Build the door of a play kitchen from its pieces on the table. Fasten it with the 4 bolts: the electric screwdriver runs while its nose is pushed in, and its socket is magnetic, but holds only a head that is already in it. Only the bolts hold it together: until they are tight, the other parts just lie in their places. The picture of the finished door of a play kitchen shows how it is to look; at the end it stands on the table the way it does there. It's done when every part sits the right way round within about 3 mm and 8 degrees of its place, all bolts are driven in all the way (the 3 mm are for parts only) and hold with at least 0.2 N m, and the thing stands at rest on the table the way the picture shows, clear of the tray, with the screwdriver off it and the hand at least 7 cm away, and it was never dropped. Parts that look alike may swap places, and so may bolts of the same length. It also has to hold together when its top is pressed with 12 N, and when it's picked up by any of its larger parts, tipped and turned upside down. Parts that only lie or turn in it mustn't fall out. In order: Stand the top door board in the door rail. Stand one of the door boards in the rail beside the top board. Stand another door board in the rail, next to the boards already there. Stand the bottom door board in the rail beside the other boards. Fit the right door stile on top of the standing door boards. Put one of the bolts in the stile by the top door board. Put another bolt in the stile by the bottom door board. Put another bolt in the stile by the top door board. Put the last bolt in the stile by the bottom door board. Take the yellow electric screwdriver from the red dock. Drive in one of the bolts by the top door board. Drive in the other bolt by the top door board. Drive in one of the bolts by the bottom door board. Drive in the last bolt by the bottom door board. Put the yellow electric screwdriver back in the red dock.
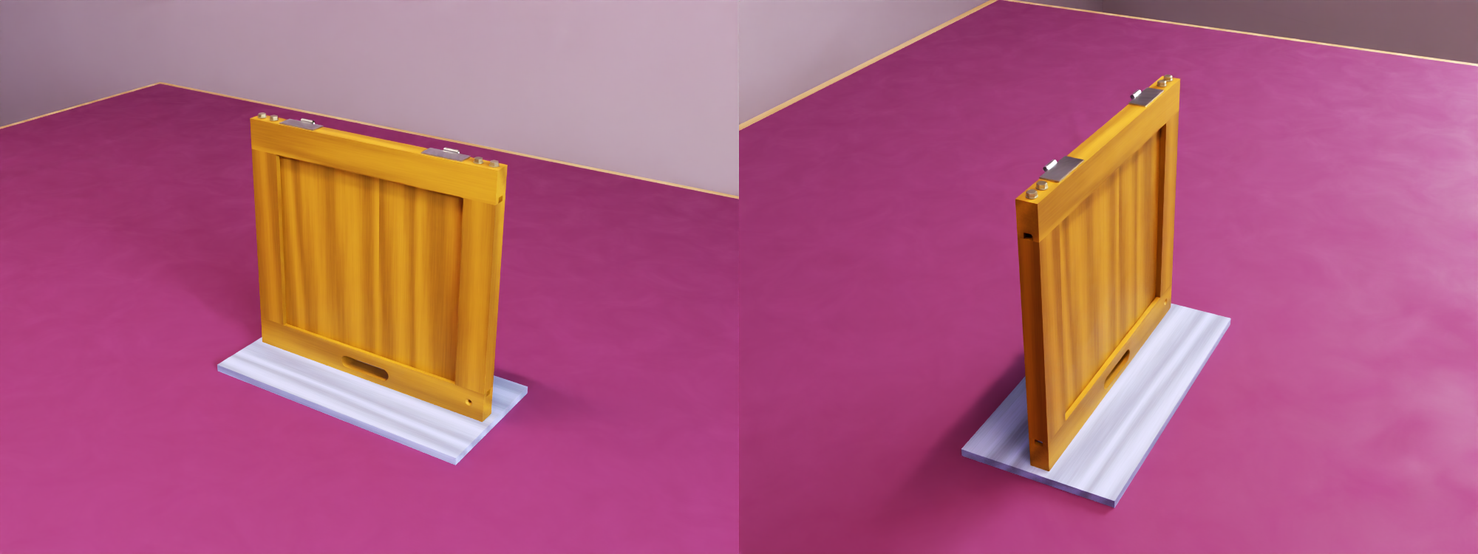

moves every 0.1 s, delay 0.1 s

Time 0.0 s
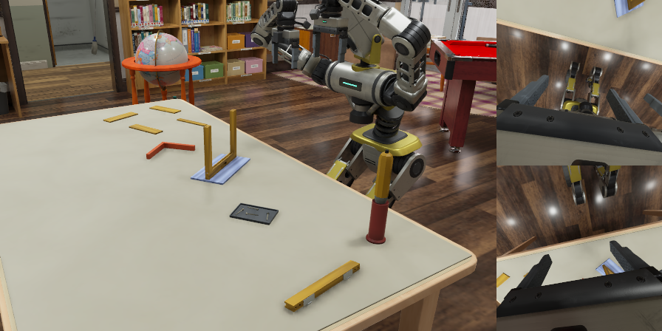C523 R536583689500600500553500415110e517562750 L566567630500600500447500585110e618546594

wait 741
R500499500 L500499500
R500494500e500494500 L500494500e500494500
R500487500e500486500 L500487500e500486500
R500480500e500480500 L500480500e500479500
R500475500e500475500 L500475500e500475499
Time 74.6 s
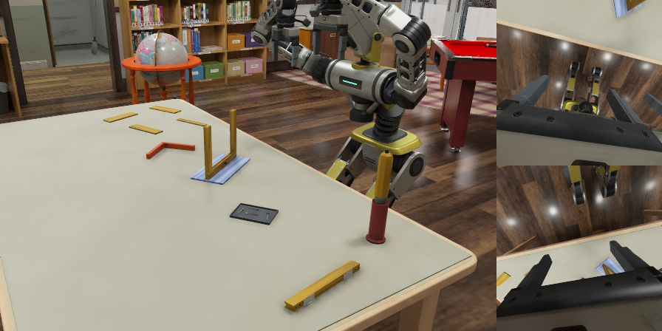C523 R536579689500600500553500415110e517557750 L566563630500600500447500585110e618541594

R500471500e500470500 L500471500e500471499
R500469500e499467500 L500469500e500467499
R500467500e497465500 L500467500e500464497
R500467500e496464501 L500467500e499462494
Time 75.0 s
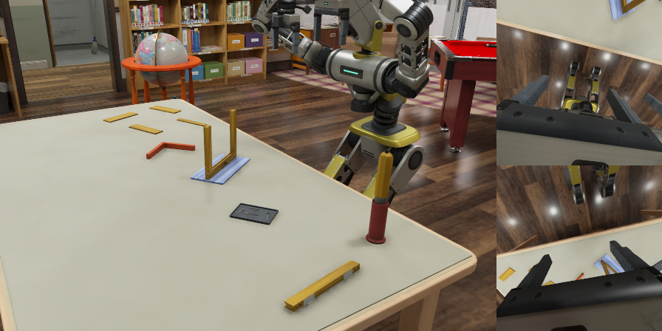C523 R536566689500600500553500415110e519544750 L566550630500600500447500585110e619529596

R500470500e494465501 L500470500e498463491
R500474500e492469501 L500474500e496466488
R500480500e490474501 L500479500e494471487
R500486500e489480501 L500485500e494477486
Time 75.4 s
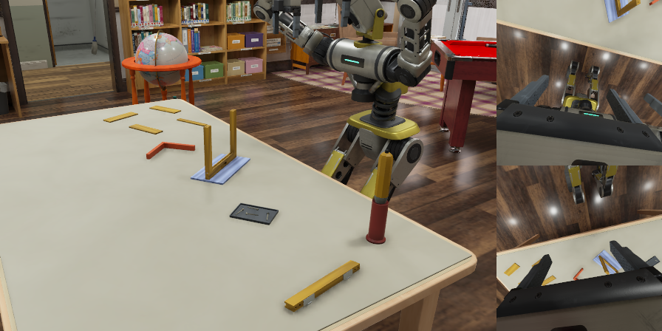C523 R536555689500600500553499415110e520535750 L566539630500600500447500585110e620520598

R500493500e491487501 L500492500e495485487
hold
hold
hold
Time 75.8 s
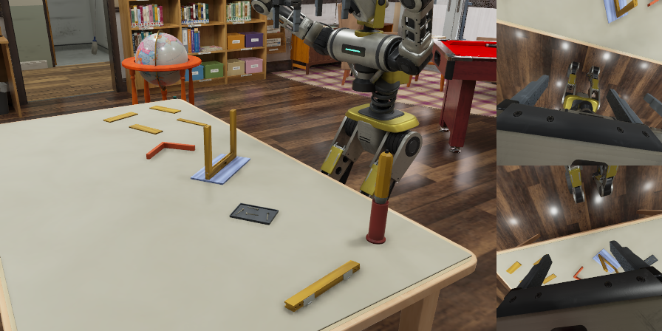C523 R536551689500600500553500415110e518530750 L566535630500600500447500585110e619514595

hold
hold
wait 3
L499500500
L498501499500501501500e503498501
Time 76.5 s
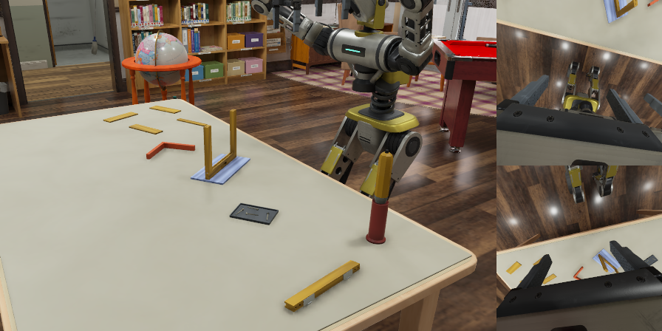C523 R536551689500600500553500415110e518530750 L566535630500600500447500585110e618514595

L495501498499502503500
L491501497499503506500
L486502496498505508500
L482502494498506510500e503501497
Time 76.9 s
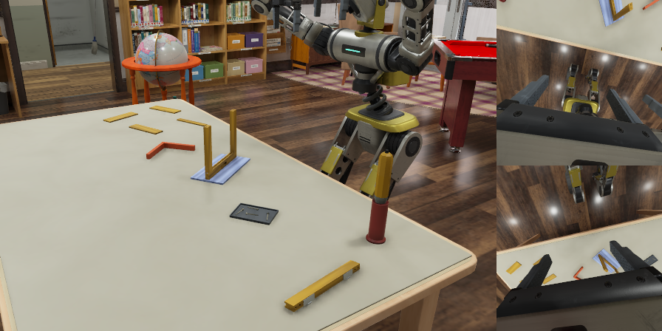C523 R536551689500600500553500415110e518530750 L563536629494600499450498587110e619515594

L479501492497508512500
L476500490495510514500e504502496
L472499488493512516500
L468496487490514518500e505503495
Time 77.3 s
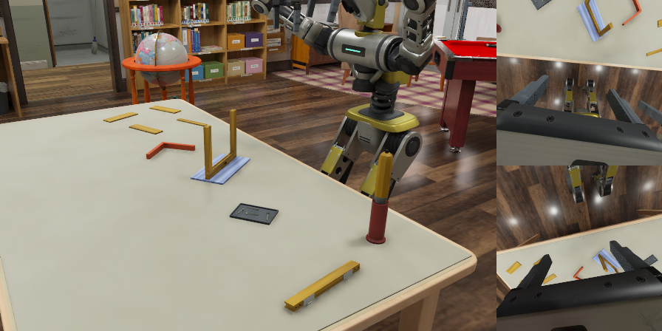C523 R536551689500600500553500415110e518530750 L553536626475597494463496593110e621516592

L466492485488515520500
L465488484485517521500e507504494
L464484483481519522500
L465478484476521523500e508505493
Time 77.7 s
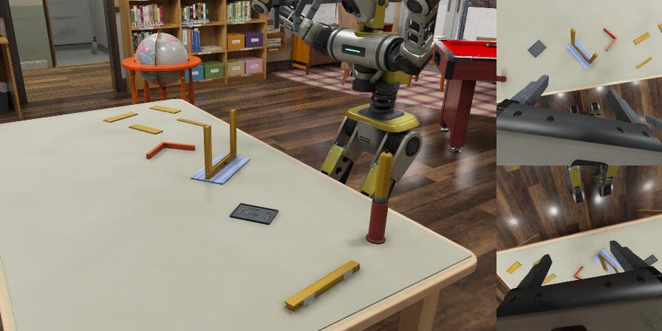C523 R536551689500600500553500415110e518530750 L540533620450586487483505598110e622517591

L467472486472522524500
L470466488468523524500e509506492
L473462492463524524500
L478458499458523524500
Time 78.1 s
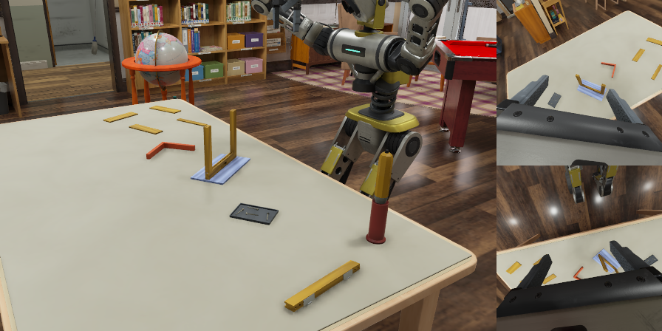C523 R536551689500600500553500415110e518530750 L524520613416551480509549586110e626520587

L485457506454522525500e510507492
L493457514450522525500
L501459522445520525500
L508464530443518525500
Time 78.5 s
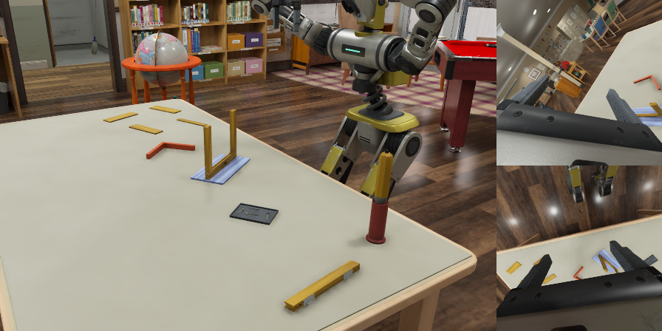C523 R536551689500600500553500415110e518530750 L519501617401506492503596528110e630524583

L514470534444517526500
L520476534449516527500
L524483531454514526500
L527493529455513526500
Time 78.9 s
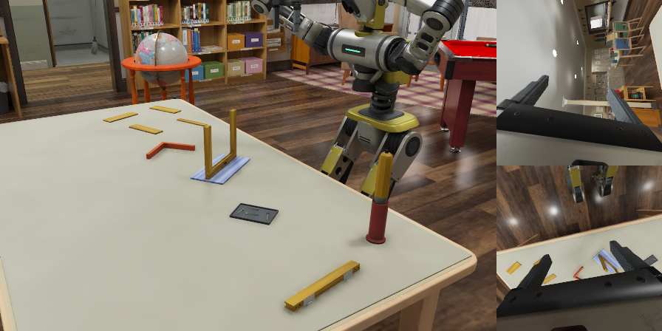C523 R536551689500600500553500415110e518530750 L524490630405476521469587462110e633527580

L530503528455513525500
L532516526455512524500
L532527523454512524500
L530538518454512523500
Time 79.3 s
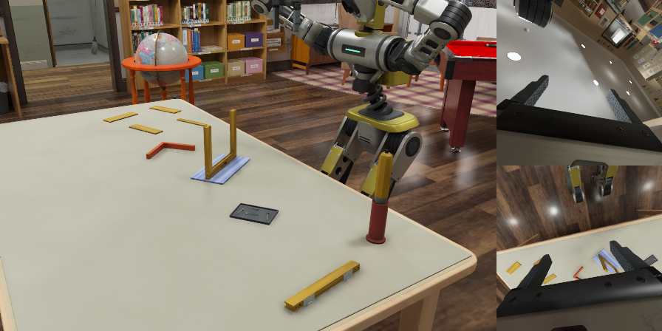C523 R536551689500600500553500415110e518530750 L537491642423470557436529429110e638533577

L528547512454512521500
L527555505455511519500
L525561497455512517500
L523564489456513515500
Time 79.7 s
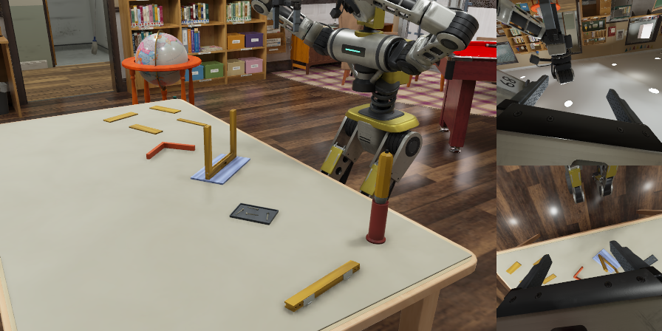C523 R536551689500600500553499415110e518530750 L550511647441498581426460446110e642539574

L521565481458513512500e508514495
L520564474459512509500
L520561467461512506500
L521557462463513503500
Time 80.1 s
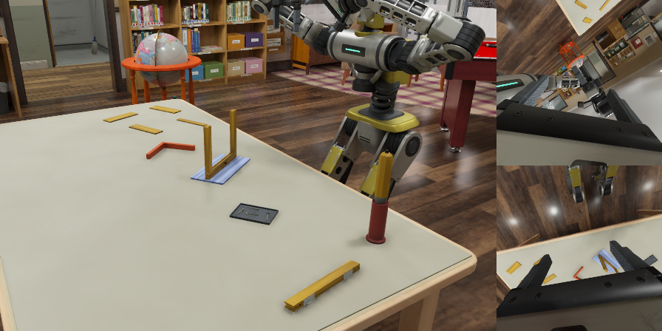C523 R536551689500600500553500415110e518530750 L560542638454545577433425504110e648546572

L522553458465512500500
L522547456467511498500e507510499
L523541455470511496500
L523535455473510494500
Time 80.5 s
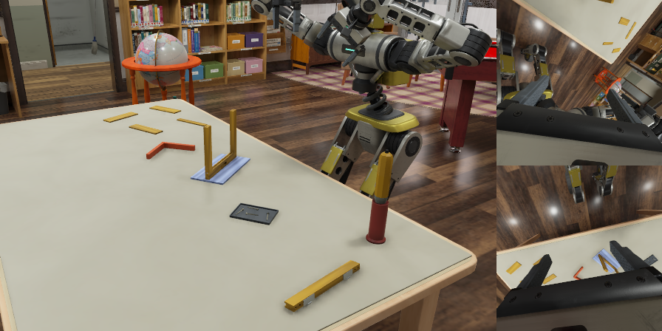C523 R536551689500600500553500415110e518530750 L570564620466578552439440551110e652550571

L524528457476509493500
L524523460478508492500
L523519464481507491500
L522515468484506491500
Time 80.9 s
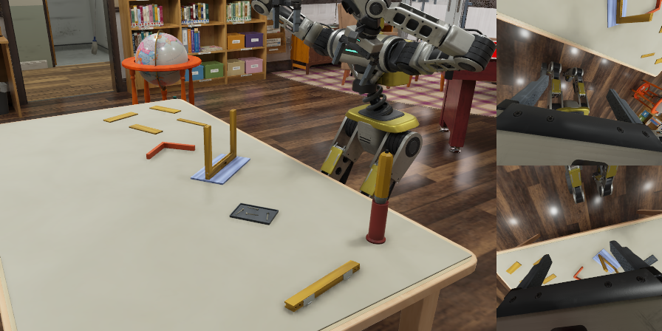C523 R536551689500600500553500415110e518530750 L580576601481595525443468575110e655553571

L521511471486504491500
L519508475488503492500
L516506480491503493500
L513504484493503494500
